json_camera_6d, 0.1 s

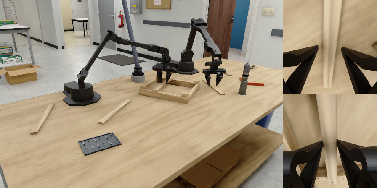R 146 -76 1411, 1 93 37, 89 16 -43, 28. L 484 -66 1478, 0 93 37, -99 5 -13, 50. Camera 512, 0 -93 -37
{"right": {"position": [0.146, -0.076, 1.411], "rotation": [0.462, -0.331, 0.823, 0.887, 0.164, -0.432], "gripper": 0.028}, "left": {"position": [0.484, -0.066, 1.478], "rotation": [0.134, 0.369, -0.920, -0.991, 0.047, -0.125], "gripper": 0.050}}

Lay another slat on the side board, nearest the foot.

{"right": {"position": [0.146, -0.076, 1.411], "rotation": [0.462, -0.331, 0.823, 0.887, 0.164, -0.432], "gripper": 0.018}, "left": {"position": [0.484, -0.061, 1.480], "rotation": [0.133, 0.368, -0.920, -0.991, 0.047, -0.125], "gripper": 0.050}}
